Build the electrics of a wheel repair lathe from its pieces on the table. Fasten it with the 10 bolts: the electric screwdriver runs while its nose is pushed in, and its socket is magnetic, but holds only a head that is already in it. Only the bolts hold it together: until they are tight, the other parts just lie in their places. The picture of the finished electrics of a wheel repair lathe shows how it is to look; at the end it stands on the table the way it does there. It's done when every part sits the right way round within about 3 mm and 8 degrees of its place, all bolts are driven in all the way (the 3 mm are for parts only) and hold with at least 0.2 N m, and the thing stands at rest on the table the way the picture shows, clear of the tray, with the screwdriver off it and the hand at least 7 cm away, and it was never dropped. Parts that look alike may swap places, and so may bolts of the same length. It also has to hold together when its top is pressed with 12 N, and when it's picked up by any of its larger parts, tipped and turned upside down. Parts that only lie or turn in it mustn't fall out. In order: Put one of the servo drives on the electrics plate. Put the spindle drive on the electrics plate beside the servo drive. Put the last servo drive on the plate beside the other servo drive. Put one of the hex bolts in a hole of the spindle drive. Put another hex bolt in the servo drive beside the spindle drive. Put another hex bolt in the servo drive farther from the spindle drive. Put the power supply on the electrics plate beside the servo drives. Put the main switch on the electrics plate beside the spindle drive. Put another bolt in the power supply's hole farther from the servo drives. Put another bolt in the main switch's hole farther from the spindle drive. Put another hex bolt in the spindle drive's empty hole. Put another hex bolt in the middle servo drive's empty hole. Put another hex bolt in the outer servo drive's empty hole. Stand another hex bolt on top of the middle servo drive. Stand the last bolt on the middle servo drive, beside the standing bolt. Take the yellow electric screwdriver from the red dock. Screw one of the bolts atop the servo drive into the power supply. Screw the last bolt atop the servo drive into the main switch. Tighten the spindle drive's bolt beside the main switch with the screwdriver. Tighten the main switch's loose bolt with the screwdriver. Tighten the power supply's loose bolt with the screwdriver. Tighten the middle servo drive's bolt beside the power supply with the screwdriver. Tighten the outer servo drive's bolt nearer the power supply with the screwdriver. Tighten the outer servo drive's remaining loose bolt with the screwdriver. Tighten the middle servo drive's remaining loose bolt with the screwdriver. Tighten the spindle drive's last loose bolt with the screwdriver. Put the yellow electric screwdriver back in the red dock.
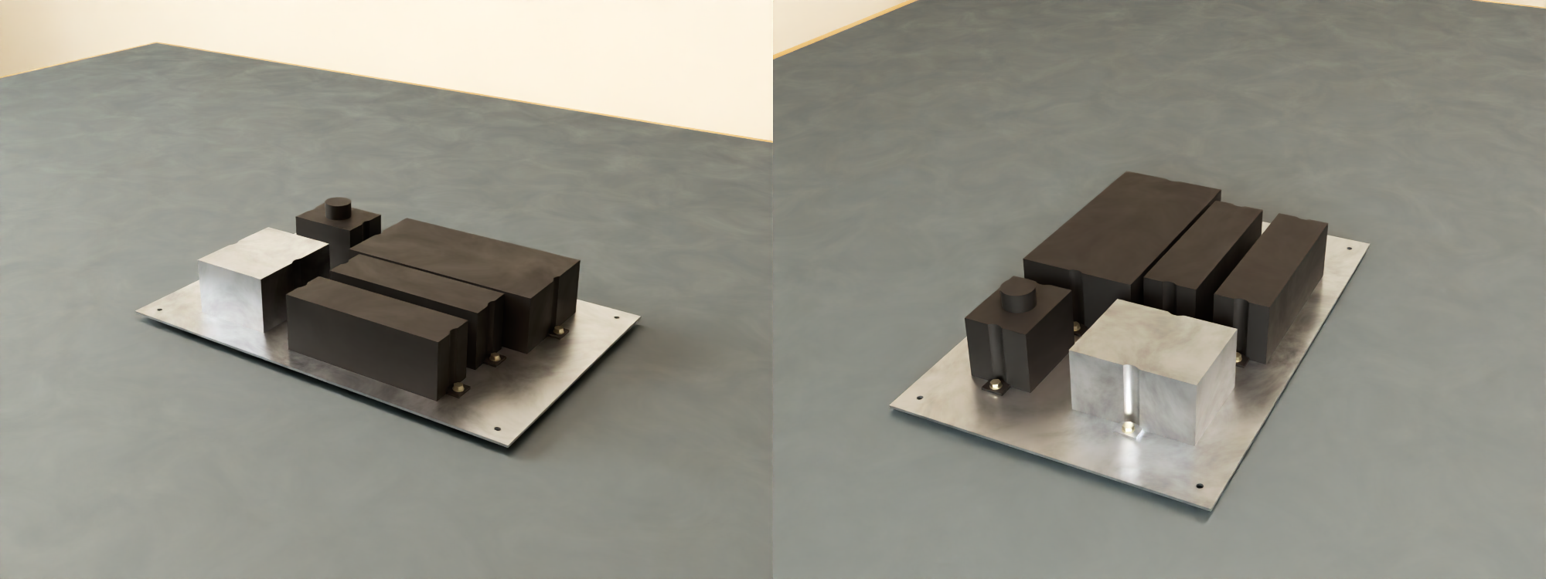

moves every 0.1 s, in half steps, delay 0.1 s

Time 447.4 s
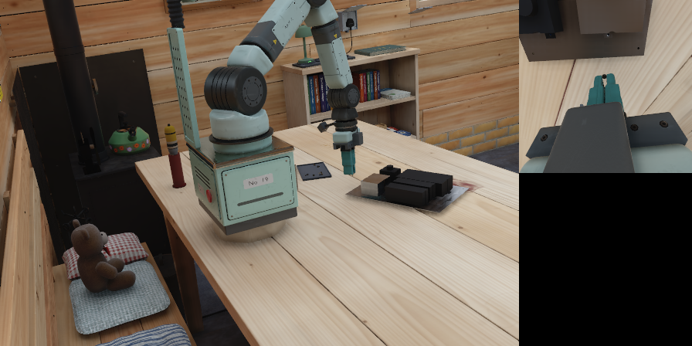C519 R551645645505599488442493419006e526509644

R525516470498512483500
R519528479499504494500
R513526487
R506514495
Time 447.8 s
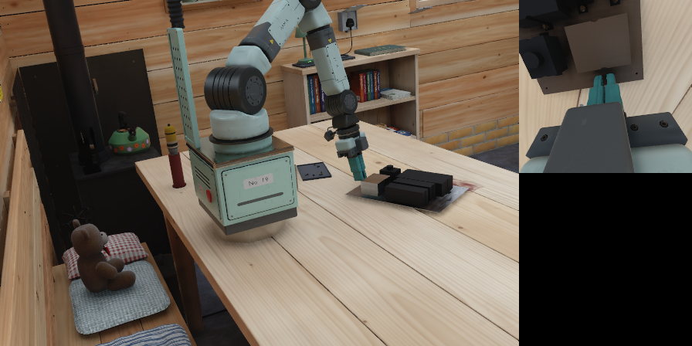C519 R557649638517597486433501426006e524513649

R502504499500500500500
hold
hold
hold
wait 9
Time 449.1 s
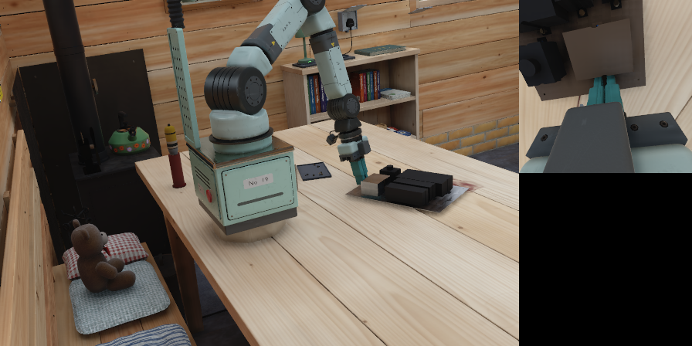C519 R558650637517597485433501426006e525515649

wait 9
R500502500
R499504498
R498506496498500501500
R498508496
R501508497
